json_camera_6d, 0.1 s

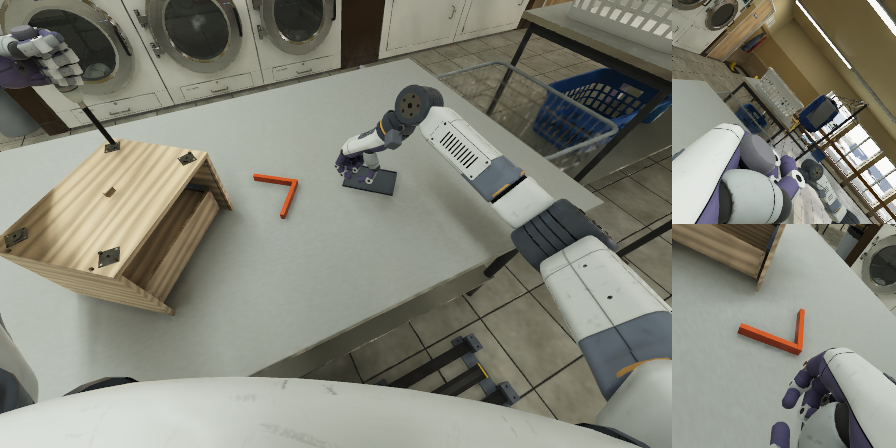R 45 -104 664, -4 71 70, -92 -31 25, 5, tips 18 32 107, 18 62 108, 6 43 74, -10 40 66, -21 39 60. L -418 -252 418, 89 37 -26, -45 76 -47, 0, tips 35 -65 102, 20 -40 66, 5 -39 66, -10 -34 62, -22 -32 59. Base. Camera 584, 0 -58 -81
{"right": {"position": [0.045, -0.104, 0.664], "rotation": [-0.393, 0.632, -0.667, -0.918, -0.305, 0.252], "gripper": 0.005, "thumb": [0.018, 0.032, 0.107], "index": [0.018, 0.062, 0.108], "middle": [0.006, 0.043, 0.074], "ring": [-0.010, 0.040, 0.066], "little": [-0.021, 0.039, 0.060]}, "left": {"position": [-0.418, -0.252, 0.418], "rotation": [-0.026, -0.541, -0.841, -0.451, 0.757, -0.473], "gripper": 0.000, "thumb": [0.035, -0.065, 0.102], "index": [0.020, -0.040, 0.066], "middle": [0.005, -0.039, 0.066], "ring": [-0.010, -0.034, 0.062], "little": [-0.022, -0.032, 0.059]}, "base": [0.000, 0.000, 0.000]}

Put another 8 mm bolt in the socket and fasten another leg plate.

{"right": {"position": [0.049, -0.103, 0.677], "rotation": [-0.534, 0.561, -0.632, -0.845, -0.359, 0.396], "gripper": 0.005, "thumb": [0.018, 0.032, 0.107], "index": [0.018, 0.062, 0.108], "middle": [0.006, 0.043, 0.074], "ring": [-0.010, 0.040, 0.066], "little": [-0.021, 0.039, 0.059]}, "left": {"position": [-0.417, -0.253, 0.417], "rotation": [-0.020, -0.539, -0.842, -0.451, 0.757, -0.473], "gripper": 0.000, "thumb": [0.034, -0.068, 0.101], "index": [0.021, -0.047, 0.057], "middle": [0.006, -0.046, 0.056], "ring": [-0.010, -0.044, 0.053], "little": [-0.022, -0.042, 0.048]}, "base": [0.000, 0.000, 0.000]}
